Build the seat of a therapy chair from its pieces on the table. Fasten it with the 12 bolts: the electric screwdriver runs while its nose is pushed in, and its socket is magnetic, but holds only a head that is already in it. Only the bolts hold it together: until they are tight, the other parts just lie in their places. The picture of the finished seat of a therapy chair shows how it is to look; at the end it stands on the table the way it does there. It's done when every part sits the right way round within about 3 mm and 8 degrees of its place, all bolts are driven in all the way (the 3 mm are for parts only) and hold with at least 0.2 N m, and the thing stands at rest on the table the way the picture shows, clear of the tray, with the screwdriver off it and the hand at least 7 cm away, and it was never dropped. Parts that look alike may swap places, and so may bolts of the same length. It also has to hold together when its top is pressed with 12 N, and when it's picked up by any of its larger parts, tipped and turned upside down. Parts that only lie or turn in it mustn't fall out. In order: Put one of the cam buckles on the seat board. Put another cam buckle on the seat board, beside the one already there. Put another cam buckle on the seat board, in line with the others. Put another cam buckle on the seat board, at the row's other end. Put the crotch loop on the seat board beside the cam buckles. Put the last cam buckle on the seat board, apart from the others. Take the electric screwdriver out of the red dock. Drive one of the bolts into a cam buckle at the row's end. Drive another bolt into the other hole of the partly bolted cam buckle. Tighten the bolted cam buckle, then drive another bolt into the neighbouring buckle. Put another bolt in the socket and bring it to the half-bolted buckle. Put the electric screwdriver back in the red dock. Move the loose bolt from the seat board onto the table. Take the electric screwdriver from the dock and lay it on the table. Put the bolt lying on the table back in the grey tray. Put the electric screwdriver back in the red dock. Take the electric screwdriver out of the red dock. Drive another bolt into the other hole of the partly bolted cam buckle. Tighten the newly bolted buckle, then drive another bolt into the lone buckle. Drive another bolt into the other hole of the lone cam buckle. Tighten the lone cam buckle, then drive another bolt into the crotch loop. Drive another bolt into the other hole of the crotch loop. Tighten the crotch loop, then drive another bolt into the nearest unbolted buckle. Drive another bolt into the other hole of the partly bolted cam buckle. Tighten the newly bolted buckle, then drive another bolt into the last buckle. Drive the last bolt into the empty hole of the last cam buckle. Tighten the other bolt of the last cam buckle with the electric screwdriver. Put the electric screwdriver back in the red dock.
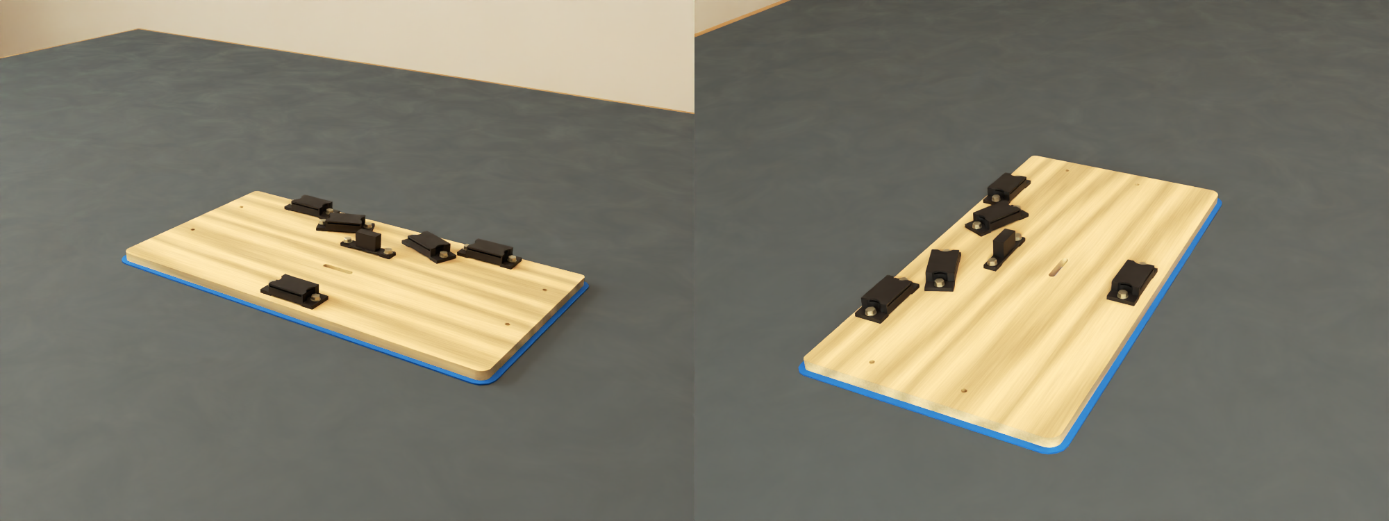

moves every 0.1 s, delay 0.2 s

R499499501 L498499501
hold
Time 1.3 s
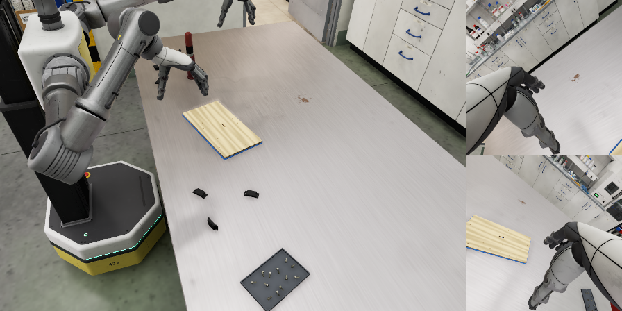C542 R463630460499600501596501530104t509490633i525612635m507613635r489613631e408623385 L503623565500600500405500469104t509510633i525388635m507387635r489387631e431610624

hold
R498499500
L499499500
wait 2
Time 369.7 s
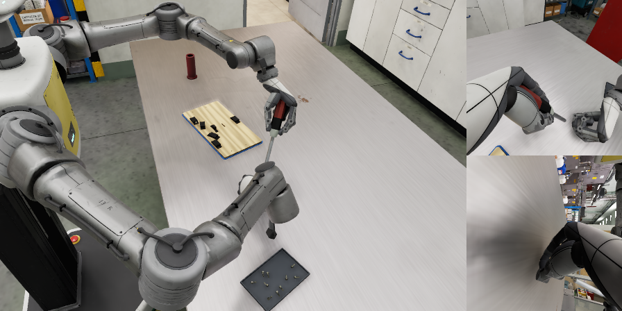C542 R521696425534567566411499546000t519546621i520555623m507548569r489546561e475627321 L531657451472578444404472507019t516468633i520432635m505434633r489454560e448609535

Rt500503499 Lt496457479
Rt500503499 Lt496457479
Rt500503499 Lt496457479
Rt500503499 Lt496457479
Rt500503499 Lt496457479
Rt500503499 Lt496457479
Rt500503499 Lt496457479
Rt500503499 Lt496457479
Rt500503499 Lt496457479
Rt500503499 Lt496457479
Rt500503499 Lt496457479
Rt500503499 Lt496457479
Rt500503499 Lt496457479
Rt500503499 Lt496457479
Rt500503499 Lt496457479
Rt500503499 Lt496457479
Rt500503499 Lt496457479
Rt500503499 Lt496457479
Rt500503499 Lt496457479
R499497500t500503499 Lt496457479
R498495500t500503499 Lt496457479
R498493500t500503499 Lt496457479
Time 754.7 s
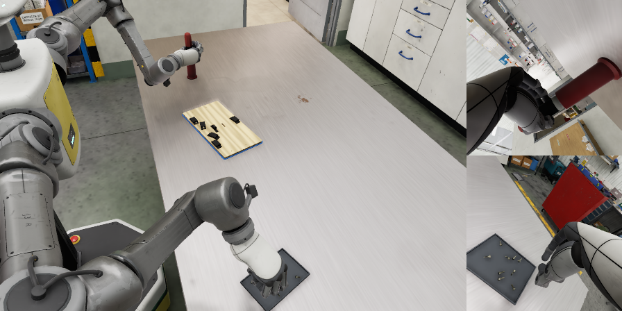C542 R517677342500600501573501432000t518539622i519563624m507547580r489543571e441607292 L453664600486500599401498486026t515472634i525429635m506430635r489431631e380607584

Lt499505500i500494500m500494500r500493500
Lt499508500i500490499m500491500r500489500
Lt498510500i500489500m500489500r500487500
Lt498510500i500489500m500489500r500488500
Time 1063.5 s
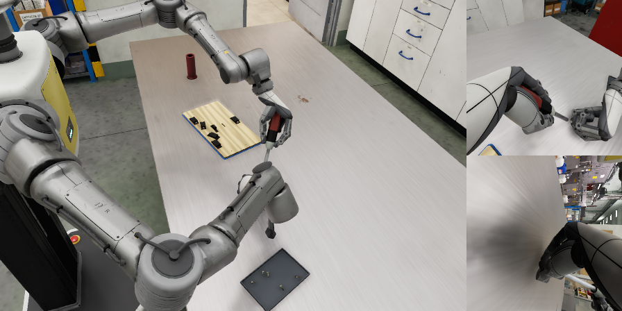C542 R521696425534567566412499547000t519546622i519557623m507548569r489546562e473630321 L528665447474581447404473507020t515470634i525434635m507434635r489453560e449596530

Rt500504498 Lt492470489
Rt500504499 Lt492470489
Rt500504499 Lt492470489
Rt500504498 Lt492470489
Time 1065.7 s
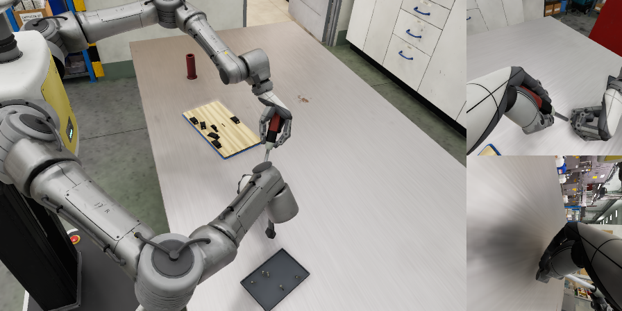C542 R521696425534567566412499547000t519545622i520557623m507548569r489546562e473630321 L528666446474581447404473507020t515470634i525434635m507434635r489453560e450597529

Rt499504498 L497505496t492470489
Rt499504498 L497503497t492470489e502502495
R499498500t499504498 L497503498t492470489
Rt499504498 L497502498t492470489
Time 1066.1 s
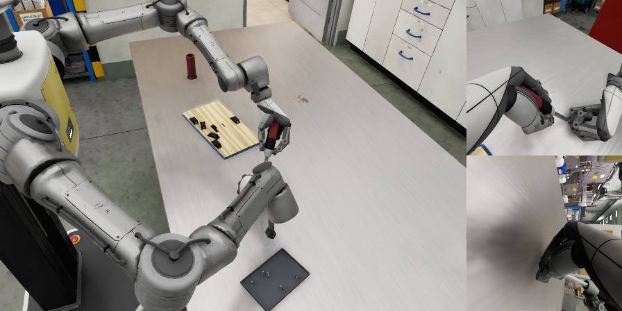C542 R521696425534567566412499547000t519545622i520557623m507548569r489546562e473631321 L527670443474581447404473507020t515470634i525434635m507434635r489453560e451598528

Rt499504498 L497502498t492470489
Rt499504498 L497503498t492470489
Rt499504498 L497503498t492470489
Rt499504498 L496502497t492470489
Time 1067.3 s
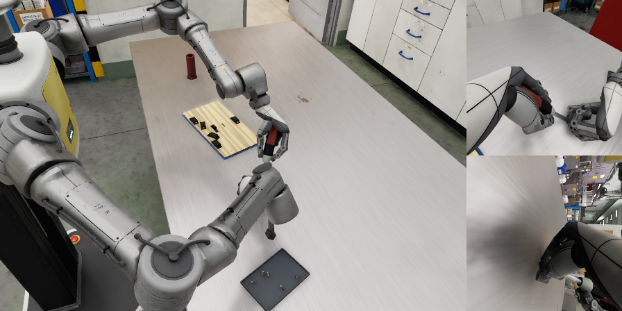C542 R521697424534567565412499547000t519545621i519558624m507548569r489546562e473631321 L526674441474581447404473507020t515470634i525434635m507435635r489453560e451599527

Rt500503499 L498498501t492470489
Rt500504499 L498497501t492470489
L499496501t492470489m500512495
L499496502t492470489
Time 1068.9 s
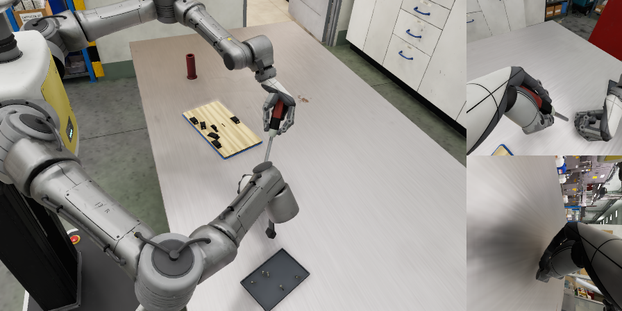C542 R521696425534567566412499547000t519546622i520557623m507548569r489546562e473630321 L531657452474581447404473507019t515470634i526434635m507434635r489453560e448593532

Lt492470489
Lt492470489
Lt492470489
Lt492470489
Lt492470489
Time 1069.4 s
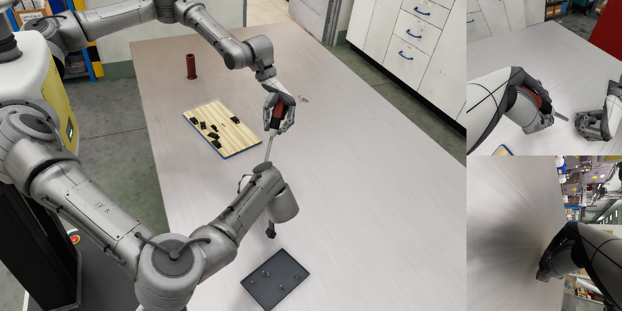C542 R521696425534567566412499547000t519546622i520557623m507548569r489546562e473630321 L531657452474581447404473507019t515470634i526434635m507434635r489453560e448593532

Lt492470489
Lt492470489
Lt492470489
Lt492470489
Lt492470489
Lt492470489
Lt492470489
Lt492470489
Lt492470489
Lt492470489i497514494
Lt492470489
Lt492470489
Lt492470489
Lt492470489
Lt492470489
Lt492470489
Lt492470489
Lt492470489
Lt492470489
Lt492470489
Lt492470489
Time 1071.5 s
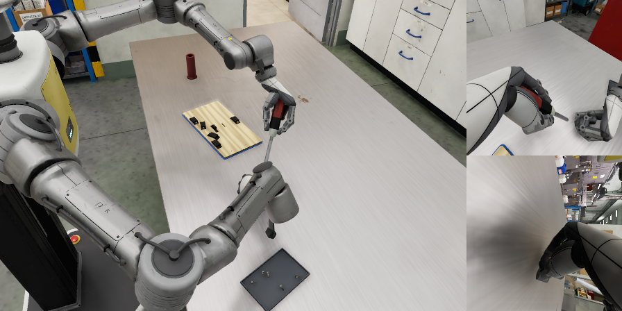C542 R521696425534567566412499547000t519546622i520557623m507548569r489546562e473630321 L531657452474581447404473507019t515470634i526434634m506434635r489453560e448593532

Lt492470489
Lt492470489
Lt492470489
Lt492470489
Lt492470489
Lt492470489
Lt492470489
Lt492470489
Lt492470489
Lt492470489
Lt492470489
Lt492470489
Lt492470489
Lt492470489m500512494
Lt492470489
Lt492470489
Lt492470489
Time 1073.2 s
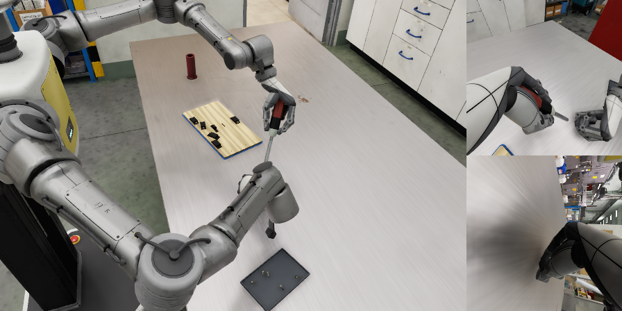C542 R521696425534567566412499547000t519546622i520557623m507548569r489546562e473630321 L531657452474581447404473507019t515470634i526434634m507434635r489453560e448593532

Lt492470489
Lt492470489m499511495
Lt492470489
Lt492470489
Lt492470489m500512495
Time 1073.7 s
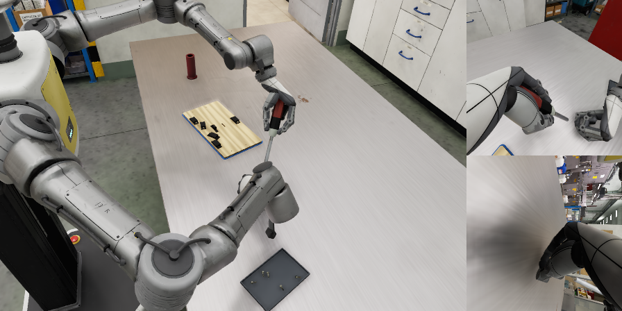C542 R521696425534567566412499547000t519546622i520557623m507548569r489546562e473630321 L531657452474581447404473507019t515470634i526434634m507434635r489453560e448593532

Lt492470489
Lt492470489
Lt492470489
R499498500 L496497502t492470489m499511495
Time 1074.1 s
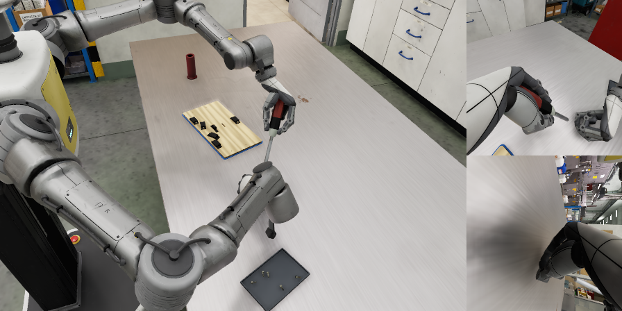C542 R521696425534567566412499547000t519546622i520557623m507548569r489546562e473630321 L531657452474581447404473507020t515470634i526434634m507434635r489453560e448593532

R499494498499500500500 L491495507502500499500t492470489
R501488494497498501500m500500501 L485491514505500498500t492470489e492484509
R505481483494494502500t500500499i500499499m500500502r501499503e507485504 L475487522509500497500t492470489m499512495
R509476472491490504500t499495500i499504500m500499504r501498507 L467484530512500495500t492470489
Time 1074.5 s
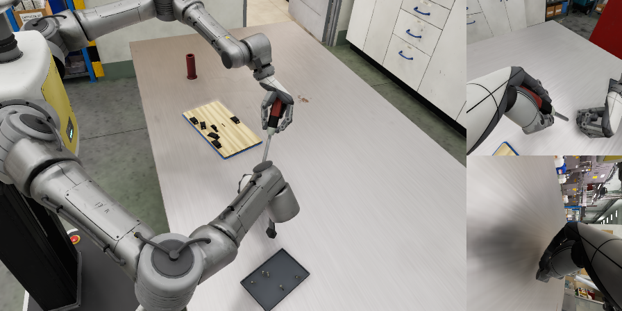C542 R522694423533569565411500546000t519546622i520557623m507548569r489546562e473629321 L528656455475583450404474506020t515470634i526434634m507434635r489453560e446589535

R513474465487487505500t499492500i499506501m500499509r501497508 L464485535513500495500t492470489
R515476460485485505500i499506501r500499506e515480517 L463489537514500495500t492470489m500512494
R513480457484485504500r500500504 L463494537514500495500t492470489
R510485455483484504500m500500502 L463498537515500495500t492470489e474484522
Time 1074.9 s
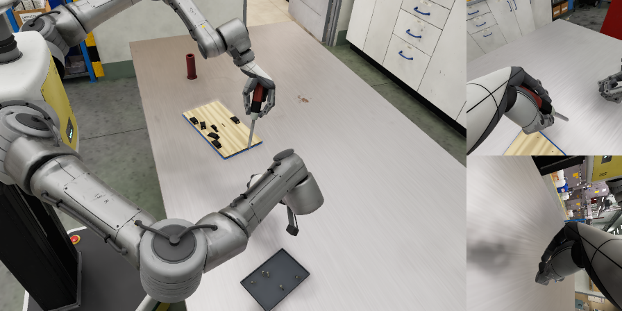C542 R526684408518580557404500529000t518540622i519562624m507546577r490543570e477619324 L513651469483593467402482501019t515470634i526434634m507434635r489453560e434576547

R508490454482484503500m500501502r500500501 L462501537515500495500t492470489
R507495454482484502500 L460506537515500496500t492470489m499511495
R505501455481484500500 L460510536514500496500t492470489
R502506455481484499500e507496511 L465511532512500496500t492470489e479502517
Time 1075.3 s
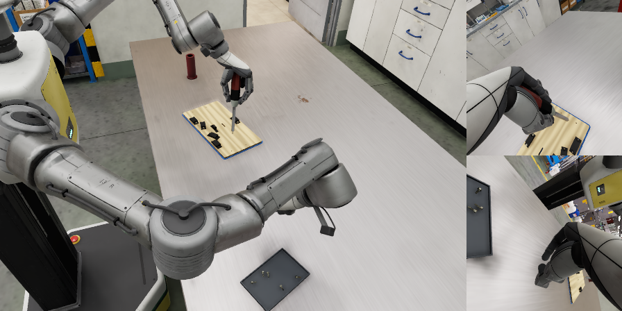C542 R530681387503592538400501505001t518538622i519564624m507547580r490543572e481614329 L497652486491599488400491497020t515470634i526434634m508434635r489453560e421571557

R499511455482484499500 L473515523509500498500t492470489m499512495
R497514455482485498500 L483516514506500499500t492470489
R496518456483485497500 L492513507t492470489
R495519461485486496500 L497509503t492470489
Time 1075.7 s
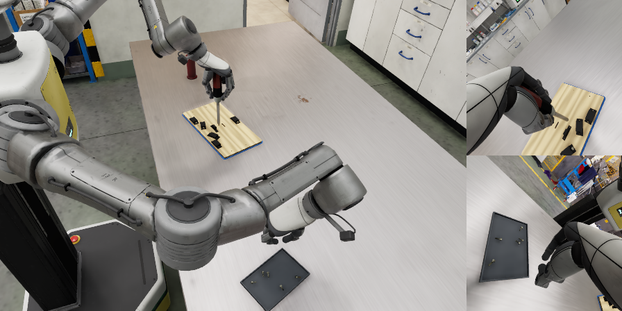C542 R530685367498599514402501482001t518538622i519564624m507547580r489543572e481613330 L486658497496600501400496496019t515470634i526434634m507434635r489453560e414574564

R496515472489490497500 Lt492470489
R497509483493494498500 Lt492470489m500512494
R497504493496497499500 Lt492470489
Lt492470489
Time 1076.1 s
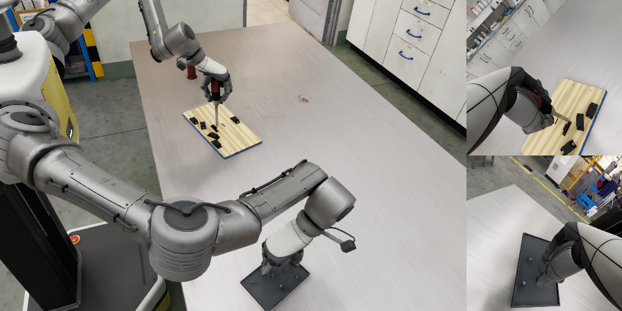C542 R529692353501600498406501466001t518538622i519564624m507547580r489543572e479615327 L486661498496600502400496496019t515470634i526434634m507434635r489453560e415576564

Lt492470489m499511495
R499499500 Lt492470489
Re503498504 Lt492470489
Lt492470489
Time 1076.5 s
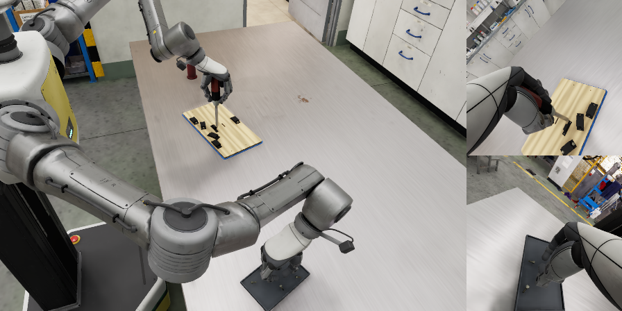C542 R529692353502600497406500466001t518538622i519564624m507547580r489543572e479615327 L486661498496600502400496496020t515470634i526434634m507434635r489453560e415576564

Lt492470489m499512495
Lt492470489
Lt492470489
Lt492470489
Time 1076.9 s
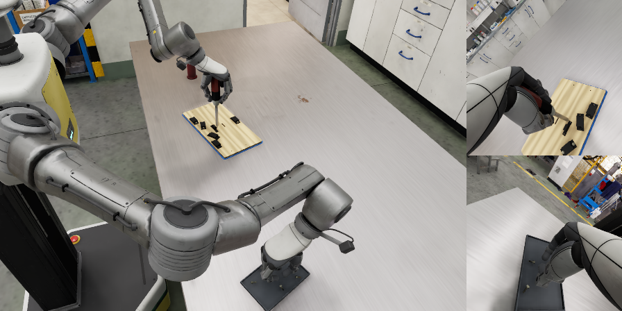C542 R529692353502600497406501466001t518538622i519564624m507547580r489543572e480614327 L486661498496600502400496496019t515470634i526434634m507434635r489453560e414576564

Lt492470489
Lt492470489
Lt492470489
Lt492470489
Lt492470489
Lt492470489
Lt492470489
Lt492470489
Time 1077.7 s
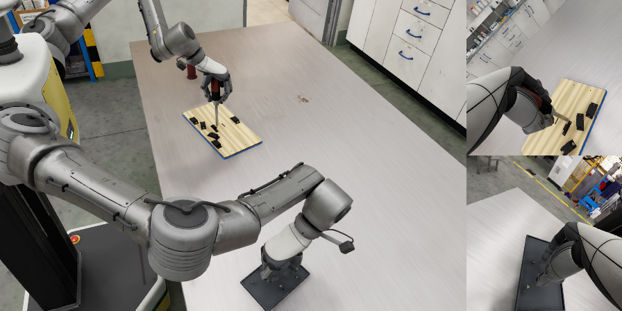C542 R529693353502600497406500466001t518538622i519564624m507547580r489543572e480614327 L486661498496600502400496496019t515470634i526434634m507434635r489453560e414576564

Lt492470489
Lt492470489
Lt492470489
Lt492470489
Lt492470489m499512494
Lt492470489
Lt492470489
Lt492470489
Lt492470489
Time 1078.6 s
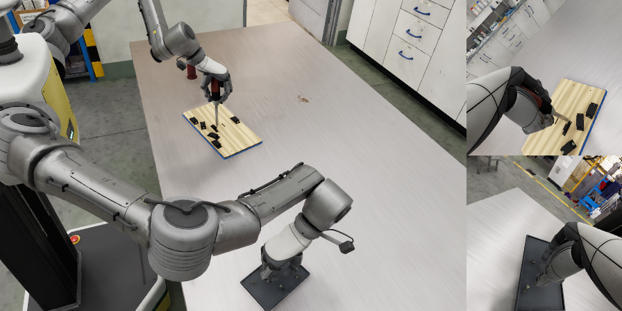C542 R529692353502600497406500466001t518538622i519564624m507547580r489543572e480614327 L486661498496600502400496496019t515470634i526434634m507434635r489453560e414576564

Lt492470489i498514495
Lt492470489
Lt492470489
Lt492470488i497513495
Lt492470488
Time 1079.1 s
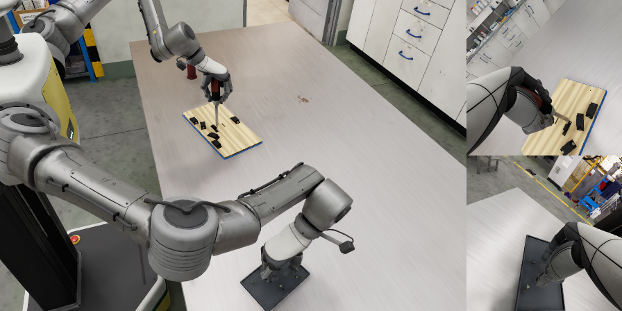C542 R529693353502600497406500466001t518538622i519564624m507547580r489543572e480614327 L486661498496600502400496496019t515470634i527435634m507434635r489453560e414576564

Lt492470489
Lt492470489
Lt492470489
Lt492470489
Lt492470489
Lt492470489
Lt492470489
Lt492470489
Lt492470489
Lt492470489
Lt492470489
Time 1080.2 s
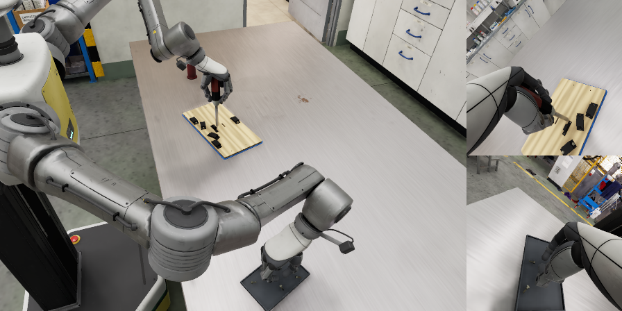C542 R529693353502600497406500466001t518538622i519564624m507547580r489543572e480614327 L486661498496600502400496496019t515470634i527434634m507434635r489453560e414576564

Lt492470489
Lt492470489
Lt492470489
Lt492470489
Lt492470489
Lt492470489
Lt492470489
Lt492470489
Lt492470489i496514495
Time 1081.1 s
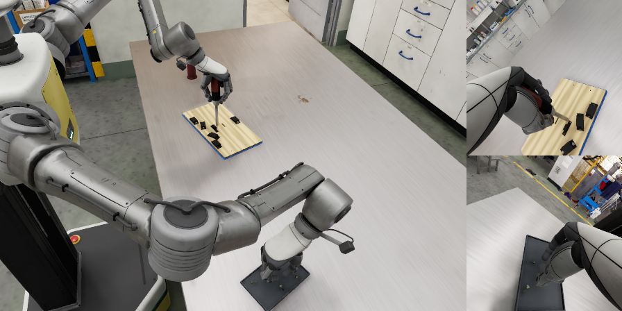C542 R529693353502600497406500466001t518538622i519564624m507547580r489543572e480614327 L486661498496600502400496496019t515470634i527434634m507434635r489453560e414576564

Lt492470489
Lt492470489
Lt492470489
Lt492470489
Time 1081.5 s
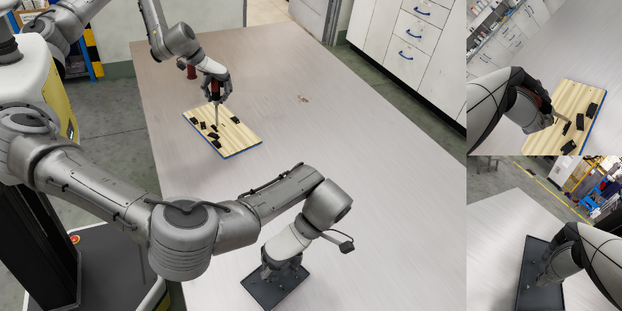C542 R529693353502600497406500466001t518538622i519564624m507547580r489543572e480614327 L486661498496600502400496496019t515470634i525434635m507434635r489453560e414576564

Lt492470489
Lt492470489
Lt492470489
Lt492470489
Lt492470489
Lt492470489
Lt492470489
Lt492470489
Lt492470489
Lt492470489
Lt492470489
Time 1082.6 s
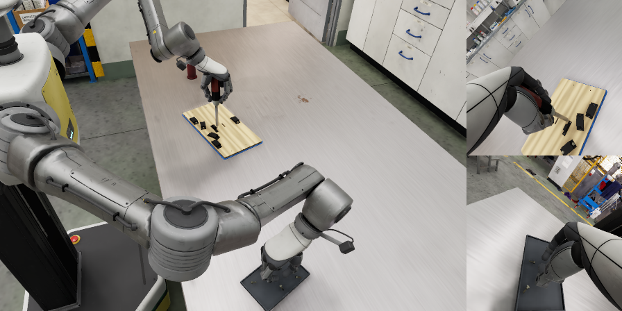C542 R529693353502600497406500466001t518538622i519564624m507547580r489543572e480614327 L486661498496600502400496496019t515470634i525434635m507434635r489453560e414576564

Lt492470489
Lt492470489
Lt491470489
Lt491470489
Lt491470489
Lt491470489
Lt491470489
Lt491470489
Lt491470489
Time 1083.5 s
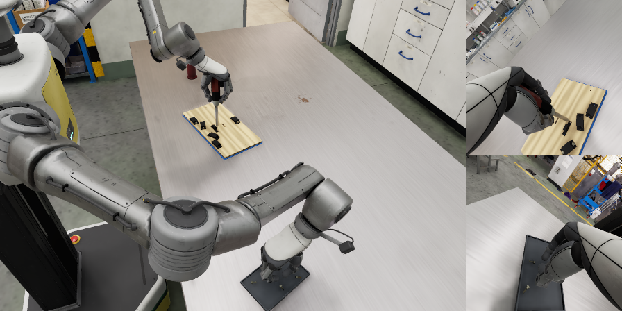C542 R529693353502600497406500466001t518538622i519564624m507547580r489543572e480614327 L486661498496600502400496496019t515470634i525434635m507434635r489453560e414576564

Lt491470489
Lt491470489
Lt491470489
Lt491470489
Lt491470489
Lt491470489
Lt491470489m500512495
Lt491470489
R499500497500498500500t500501500i500498499r500500499 L499501501t491470489
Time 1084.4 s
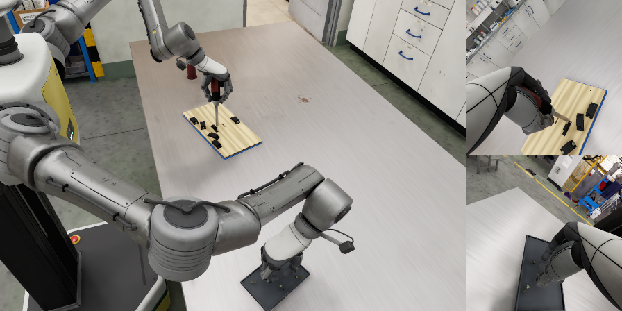C542 R529693353502600497406500466001t518538622i519564624m507547580r489543572e480614327 L486661498496600502400496496019t515470634i525434635m507434635r489453560e414576564

R500503493500496500500t500504499i501495498m500500497r500500497 L499505502t491470489
R501506490500496499500t500504499 L499508502t491470489m499511495
R502508491500496499500t500499501i500501501m500499500r500500499 L500508502t491470489
R501508494m500500502r500500502 L500506502t491470489
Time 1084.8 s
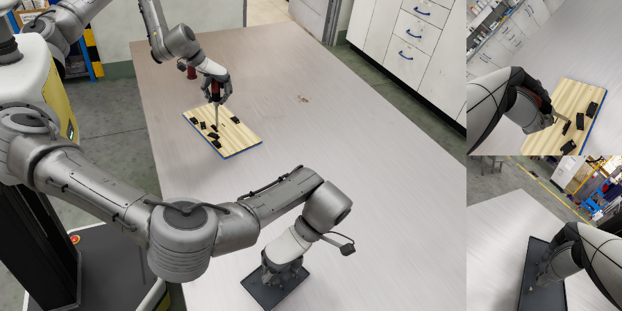C542 R530694350502600497408501462000t518541621i519560622m507547578r489543569e479615326 L486663498496600502400496496020t515470634i525434635m507434635r489453560e415578565

R500506498 L499502501t491470489m500512495
R499503500t500499500 L497500500t491470489
Rm500500501 L496499500t491470489
L498499501t491470489
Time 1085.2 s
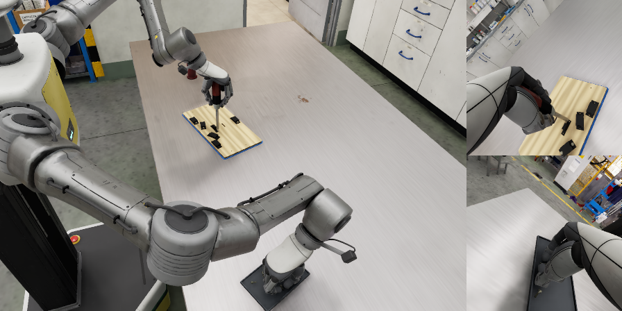C542 R530697348502600497408501460000t518539623i519563624m507547580r489543571e479616327 L486665499496600502400496496020t515470634i525434635m507434635r489453560e415579565

L502499502t491470489
L500499501t491470489
L496499500t491470489m499511495
Ri499500501 L497499500t491470489
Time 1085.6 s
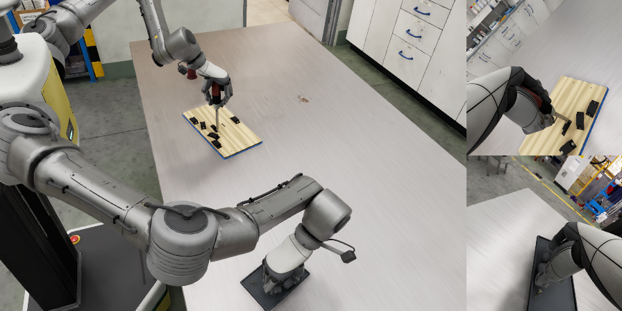C542 R530697348502600497409501460000t518539622i519563623m507547580r489543571e479616327 L486665499496600502400496496020t515470634i525434635m508434635r489453560e415579565

L501500500t491470489
L501500499t491470489m499512495
L497500499t491470489
L498500500t491470489
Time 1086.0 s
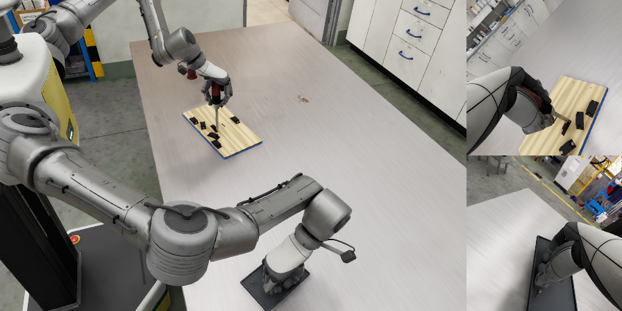C542 R530697348503600497409501460000t518539622i519562624m507547580r489543571e479616327 L486665499496600502400496496020t515470634i525434635m507434635r489453560e415580565

L502501501t491470489
L501501501t491470489
L496501501t492469489
Ri499501500 Lt492469489
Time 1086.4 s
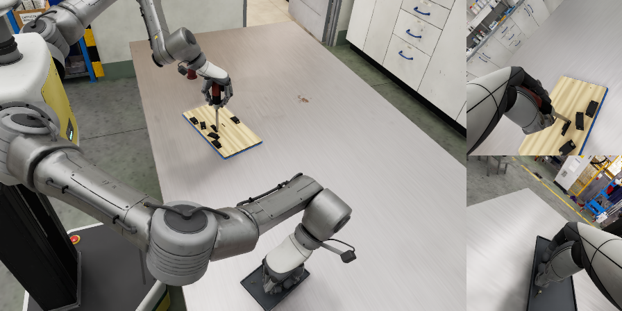C542 R530697348503600497409501460000t518539622i519562624m507547580r489543571e479616327 L486665498496600502400496496019t515470634i525434635m507435635r489453560e415580565

L498501501t491470489
Lt491470489
Ri499501501 Lt491470489
L499501501t491469489
Lt491469489
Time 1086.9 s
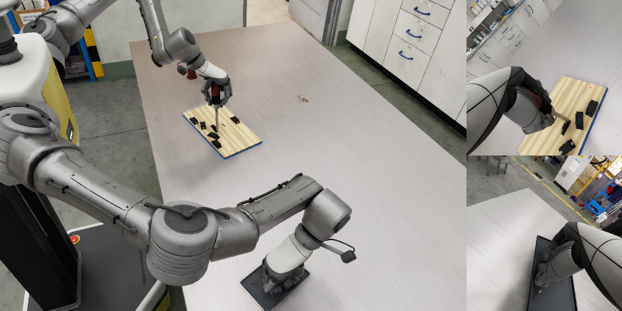C542 R530697348503600497409501460000t518539622i519562624m507547580r489543571e479616327 L486665499496600502400496496019t515470634i525434635m507435635r489453560e415580565

Lt491469489
Lt491469489
Lt491469489
Ri499502501 Lt491469489
Lt491469489
Lt491469489
Lt491469489
Lt491469489i498514495
Lt491469489
Lt491469489
Lt491469489
Lt491469489
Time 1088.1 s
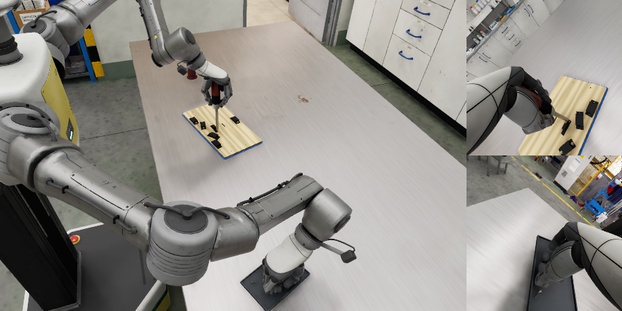C542 R530697348503600497409501460000t518539622i519562624m507547580r489543571e479616327 L486665499496600502400496496019t515470634i526434635m507435635r489453560e415580565

Lt491469489
Lt491469489
Lt491469489
Lt491469489
Lt491469489
Lt491469489
Lt491469489
Lt491469489
Lt491469489
Lt491469489
Lt491469489
Ri499502502 L499500500t491469489
L500497500t491469489
L501493501t491469489
Ri499502501 L502488501t491469488e500490496
L502487501t491469488m500512494
L501491500t491469488
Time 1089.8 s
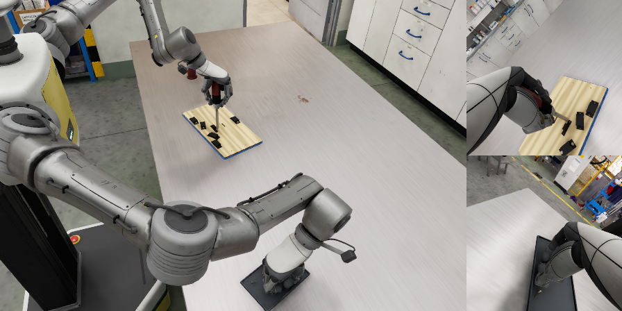C542 R530697348502600497409501460000t518539622i519563624m507547580r489543571e479616327 L486664499496600502400496496019t515470634i526434635m507434635r489453560e415578565

L500496500t491470488
Lt491470489m499511495
Lt491470489
Lt491470489
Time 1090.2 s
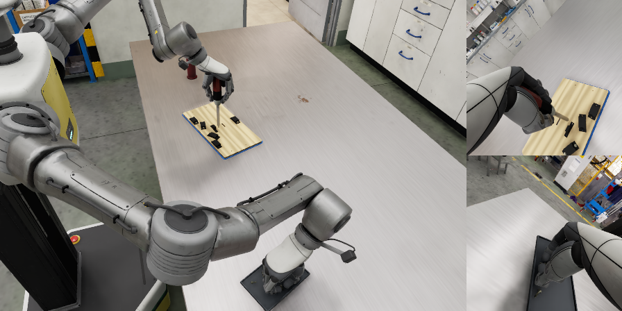C542 R530697348503600497409501460000t518539622i519563624m507547580r489543571e479616327 L487661499496600502400496496019t515470634i526434635m508434635r489453560e414576564

Lt491470489
Lt491470489
Lt491470489
Lt491470489
Lt491470489
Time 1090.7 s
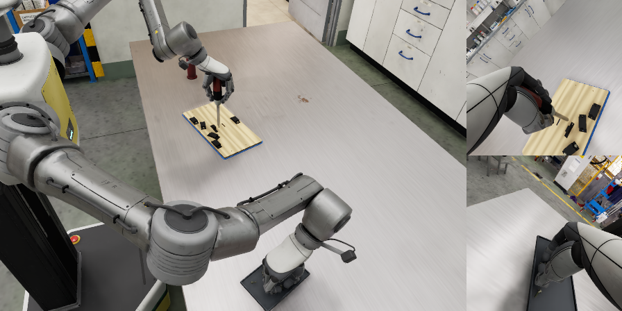C542 R530697348503600497409501460000t518539622i519563624m507547580r489543571e479616327 L487661499496600502400496496019t515470634i526434635m507434635r489453560e414576564

Lt491470489
Lt491470489
Lt491470489
Lt491470489
Lt491470489
Lt491470489
Lt491470489
Lt491470489
Ri499502500 Lt491470489
Lt491470489
Lt491470489
Lt491470489
Lt491470489
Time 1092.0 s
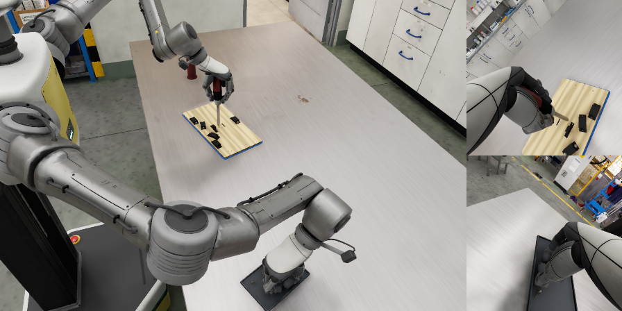C542 R530697348502600497409501460000t518539622i519563623m507547580r489543571e479616327 L487661499496600502400496496019t515470634i526434635m507434635r489453560e414576564

Ri499501501 Lt491470489
Lt491470489
Ri499501502 Lt491470489
Lt491470489
Lt491470489
Lt491470489
Lt491470489
Lt491470489
Lt491470489
L498500500t491470489
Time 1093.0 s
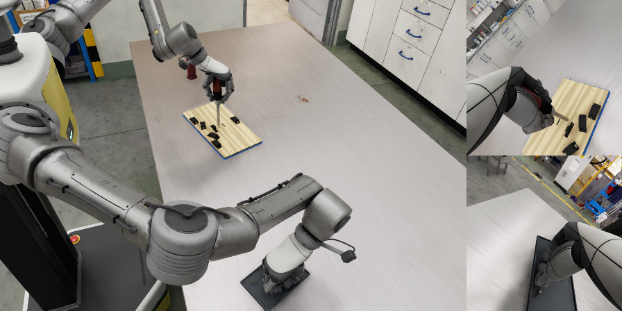C542 R530697348502600497409501460000t518539622i519562624m507547580r489543571e479616327 L487661499496600502400496496019t515470634i526434635m507434635r489453560e414576564

L496503500t491470489
L495506499t491470489
L496507500t491470489
Ri499502500 L497506500t491470489
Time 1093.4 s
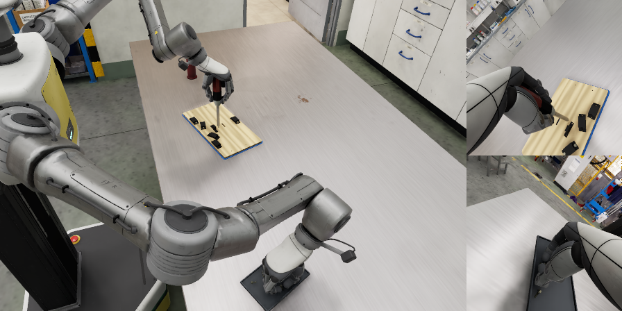C542 R530697348502600497409501460000t518539622i519562624m507547580r489543571e479616327 L486662499496600502400496496019t515470634i526434635m507434635r489453560e415578565

L499504500t491470489
L499501500t491470489
L496499500t491470489
L495499500t491470489
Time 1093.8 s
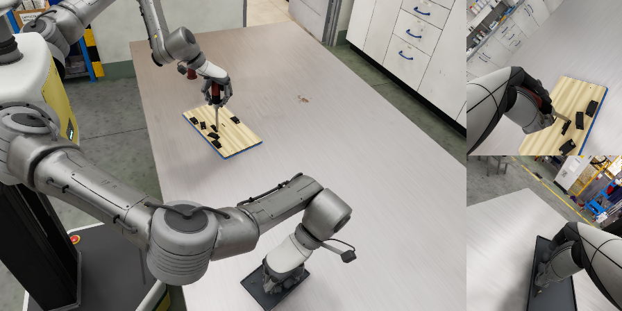C542 R530697348502600497409501460000t518539622i519563623m507547580r489543571e479616327 L486665499496600502400496496019t515470634i526434635m507434635r489453560e415579565

L499499501t491470489
L502500502t492470489
Ri499501501 L499500501t492470489
L496500500t492469489
